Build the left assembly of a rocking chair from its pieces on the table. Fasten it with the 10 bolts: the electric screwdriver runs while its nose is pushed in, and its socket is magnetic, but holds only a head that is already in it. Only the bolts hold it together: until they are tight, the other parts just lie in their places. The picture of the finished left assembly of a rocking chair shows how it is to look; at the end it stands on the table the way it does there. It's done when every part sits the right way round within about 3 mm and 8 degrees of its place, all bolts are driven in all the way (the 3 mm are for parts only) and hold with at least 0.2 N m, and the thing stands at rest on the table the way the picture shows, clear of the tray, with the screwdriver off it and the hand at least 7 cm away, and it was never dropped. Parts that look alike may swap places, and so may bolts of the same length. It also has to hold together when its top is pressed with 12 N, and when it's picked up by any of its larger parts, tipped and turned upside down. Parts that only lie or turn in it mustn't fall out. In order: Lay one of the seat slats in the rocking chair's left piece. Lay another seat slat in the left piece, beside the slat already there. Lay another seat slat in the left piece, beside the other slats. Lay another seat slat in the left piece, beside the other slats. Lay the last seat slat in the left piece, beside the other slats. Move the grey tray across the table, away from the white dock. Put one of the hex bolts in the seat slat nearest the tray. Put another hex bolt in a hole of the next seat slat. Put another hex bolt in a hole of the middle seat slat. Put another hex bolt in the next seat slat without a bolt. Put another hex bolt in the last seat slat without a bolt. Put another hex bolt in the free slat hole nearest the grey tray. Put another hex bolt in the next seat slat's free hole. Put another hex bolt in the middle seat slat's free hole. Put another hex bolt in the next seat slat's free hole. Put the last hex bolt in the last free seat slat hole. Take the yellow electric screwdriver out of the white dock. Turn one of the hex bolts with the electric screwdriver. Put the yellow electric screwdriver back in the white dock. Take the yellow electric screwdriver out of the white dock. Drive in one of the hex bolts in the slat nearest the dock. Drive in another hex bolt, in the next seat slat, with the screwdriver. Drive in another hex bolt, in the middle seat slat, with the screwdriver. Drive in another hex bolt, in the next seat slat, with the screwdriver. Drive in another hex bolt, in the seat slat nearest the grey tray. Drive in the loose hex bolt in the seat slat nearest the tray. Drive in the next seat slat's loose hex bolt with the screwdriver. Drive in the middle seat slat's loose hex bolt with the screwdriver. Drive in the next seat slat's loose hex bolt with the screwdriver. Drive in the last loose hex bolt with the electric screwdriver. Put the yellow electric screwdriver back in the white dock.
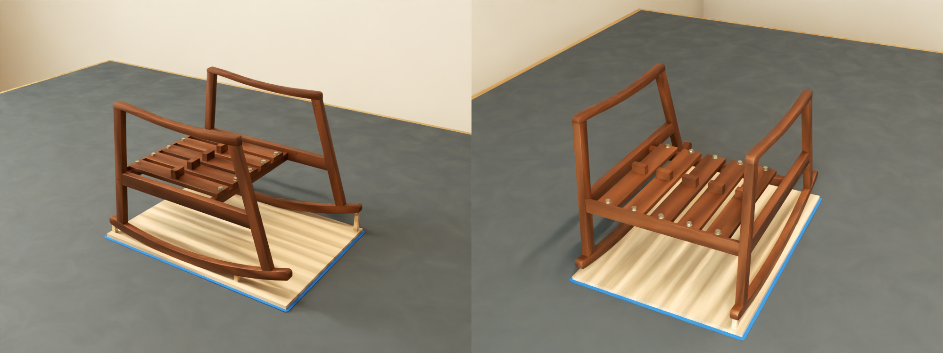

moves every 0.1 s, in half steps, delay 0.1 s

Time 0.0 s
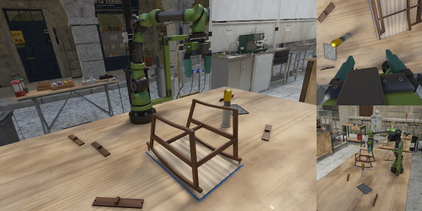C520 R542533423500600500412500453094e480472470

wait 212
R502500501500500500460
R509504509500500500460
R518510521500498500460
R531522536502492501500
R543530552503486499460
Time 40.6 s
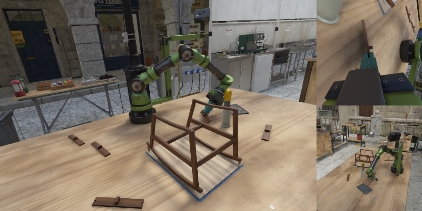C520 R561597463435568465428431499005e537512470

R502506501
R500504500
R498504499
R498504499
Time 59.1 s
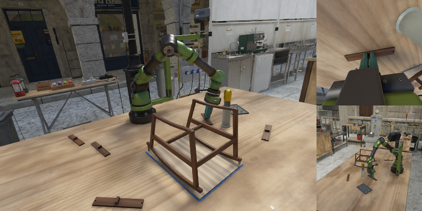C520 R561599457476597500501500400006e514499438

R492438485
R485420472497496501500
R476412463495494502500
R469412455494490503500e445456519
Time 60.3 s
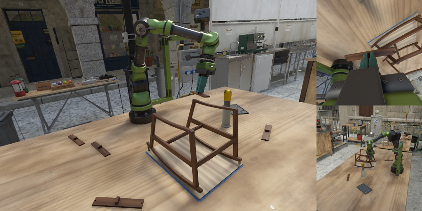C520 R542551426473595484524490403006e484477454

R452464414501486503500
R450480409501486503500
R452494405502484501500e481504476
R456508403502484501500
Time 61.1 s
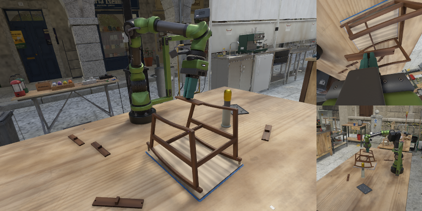C520 R523549386476595482546495411006e477481442

R474546412508486497500
R476550416508486497500
R479554419505490498500
R483552433504494497500
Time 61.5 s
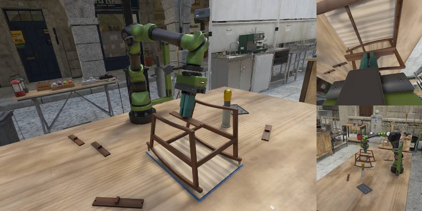C520 R517559368479597486554500416006e476490428

R488548453501496498500e494536459
R493538474
R499528488
R500518496500500500500
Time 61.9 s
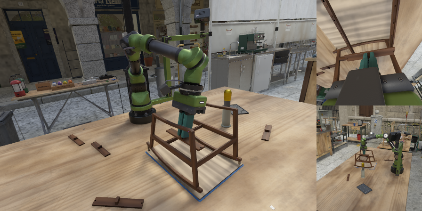C520 R515569359480597486556500417006e476495422

R498514499
R500510500
R500508500
hold
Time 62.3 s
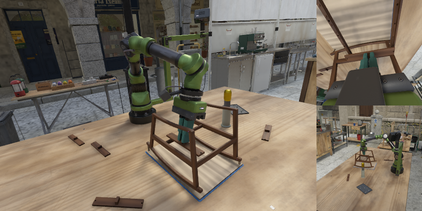C520 R515572358480597486556500417006e476496421

hold
R501500498
hold
hold
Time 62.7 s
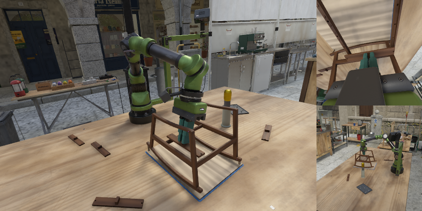C520 R515572358480597486556500417006e476496421

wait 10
R502502501
R501508503
R502510501500498500500
R501508498
R502506496
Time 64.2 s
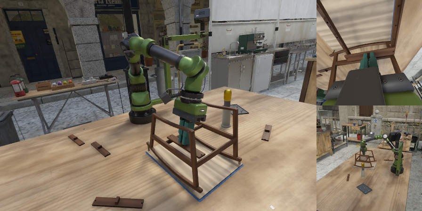C520 R515573358480597486557500418006e476497421

R502506496
R501506498
R501506498
hold
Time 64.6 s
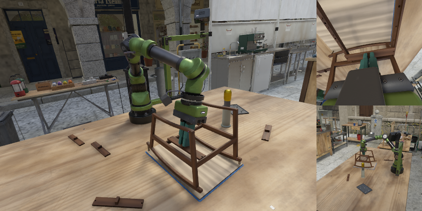C520 R516575358480597486557500418006e476498420

R501504498
R501504498
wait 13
R501504498500500500515
hold
hold
hold
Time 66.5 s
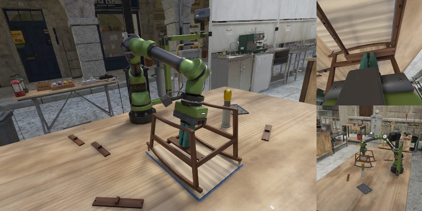C520 R516575358480597487557501418017e476498420

hold
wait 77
R500498500
R500488500
R502478501
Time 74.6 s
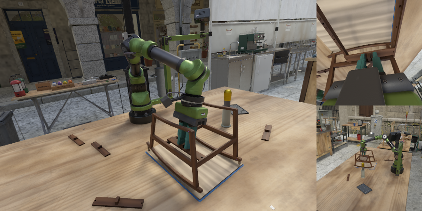C520 R516575358480597486557500418021e476498420

R502474505
R500472513501504498500
R496456529499510497500
R491438543497518496500
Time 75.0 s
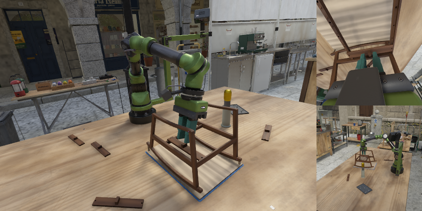C520 R516569360480597487555500416021e476493424

R481430549497534496500
R469432551497548494500
R458440550495556493500
R449452546495558493500
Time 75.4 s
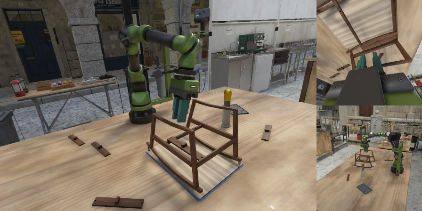C520 R511554371481598489530495405021e472483437

R440464537495560493500e475470552
R435476529497560494500
R429488524497560494500
R424498521494558495500
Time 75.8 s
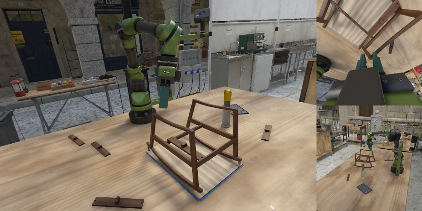C520 R498547378482598493485491402021e467477449

R423508519494558495500
R426514516494558495500
R426520513496560495500
R426526513496560495500
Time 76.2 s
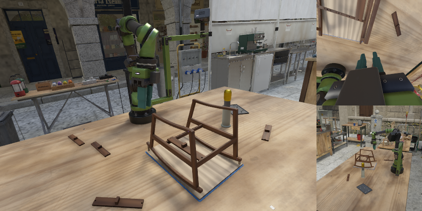C520 R481549382484599496443488418021e465474456

R428530512496558495500
R428532512494558495500
R429534515494558495500
R432536519496558495500
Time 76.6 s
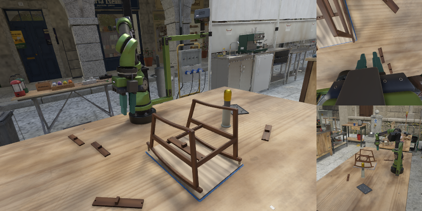C520 R465556385488599498413488452021e464474459

R434538520496558495500e499500502
R435540521496560495500
R439540522496560495500
R438542524497558494500
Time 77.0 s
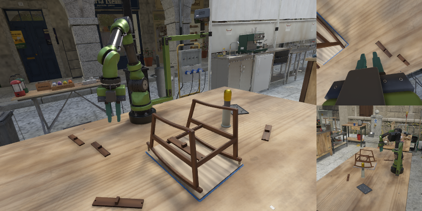C520 R451564389491600500401491495021e462474459

R440544525497558494500e492504489
R441546528498558495500
R444548530498558495500
R446554531497558496500
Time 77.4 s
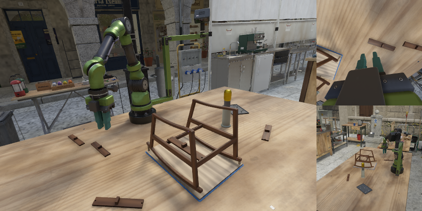C520 R438574395496600501408496539021e459475456

R450562531497552496500e487510473
R457568532498542495500
R471560526499528497500
R485548517500516500500
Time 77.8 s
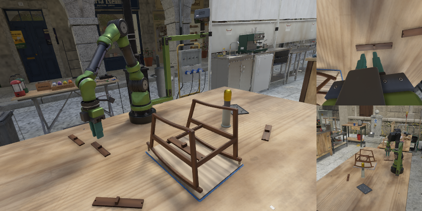C520 R427588402500600500428500569021e455478450

R493536510500506500500
R497526505
R499516502500500500500
R500510500
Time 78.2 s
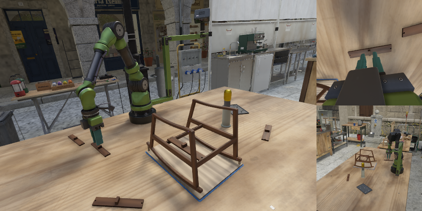C520 R426595404500600500431500572021e453480447

R501508498
R501508498
hold
hold
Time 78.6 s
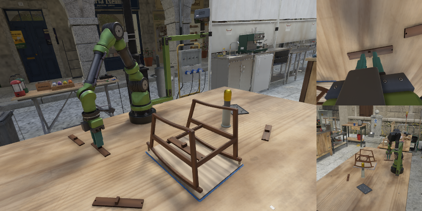C520 R426597403500600500431500572021e453480446

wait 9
R500506500
R499514502
R499516502
R499514502
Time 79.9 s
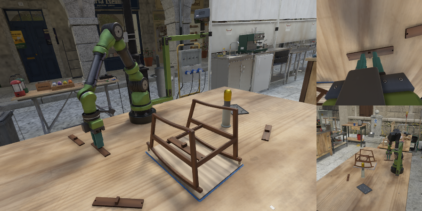C520 R426599404500600500431500572021e452481445

R500512500
R500508500
R500504500
hold
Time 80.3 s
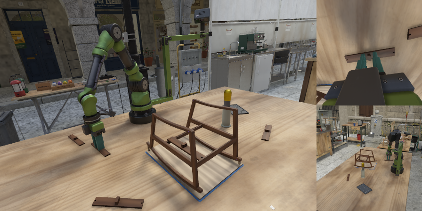C520 R426601404500600500431500572021e451482443

hold
R500500500500500500478
hold
hold
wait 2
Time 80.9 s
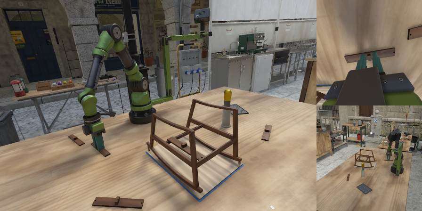C520 R426601404500600500431500572007e451482443

hold
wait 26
R500494500
R500482500
R505466498500498500500
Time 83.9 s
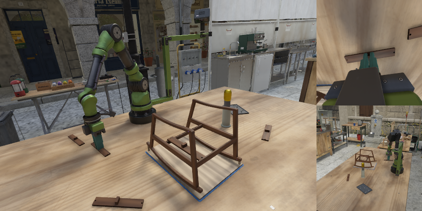C520 R426600404500600500431500572006e452481445

R520444492500492500500
R539430486498480499500
R555428481498466499500
R564432481497454501500
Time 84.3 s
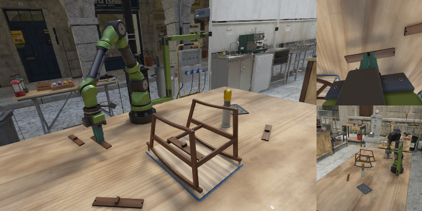C520 R432588402500600499423501564006e459476454

R566438482496444500500
R566444482496440498500
R562448480498438499500
R564450481497438501500
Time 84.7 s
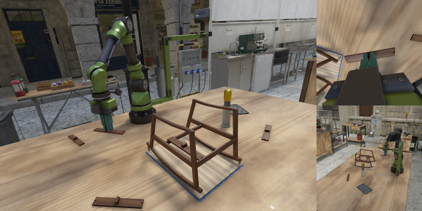C520 R446574398501600497404502527006e464473462

R566448485497440501500
R569448484496440503500
R572450483497438501500
R572454483499438502500
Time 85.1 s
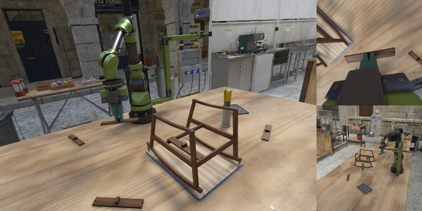C520 R461563394501600495402500481006e468472467

R570456482498440504500
R571458485498440504500
R573458486499440502500
R574462487499438502500
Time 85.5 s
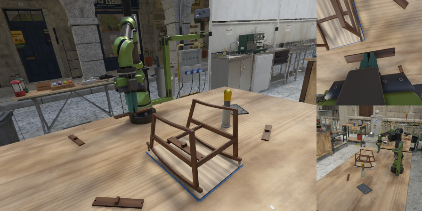C520 R477553391501600494421497439006e469472467

R574466484501438503500
R573470481501440503500
R575476478501440503500
R576486474499438502500
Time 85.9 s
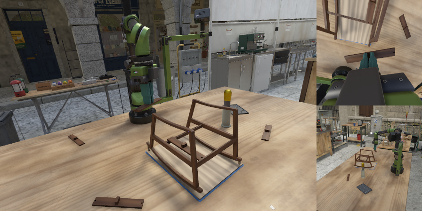C520 R493546387501600495457496410006e471473461

R573496468499438502500
R569510463501440503500
R563524461501440503500
R555538459501440503500
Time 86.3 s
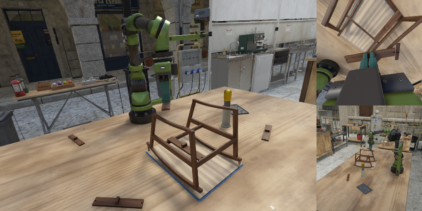C520 R508546380501600497502497400006e474477448

R548552455502438501500
R543564452504442502500
R537572451502452501500
R527570456502466501500
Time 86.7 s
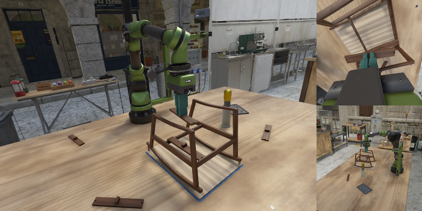C520 R519558370500600499545500411006e478487432

R518556464500480500500e507540452
R510542476498490499500
R505530487
R503522495500500500500
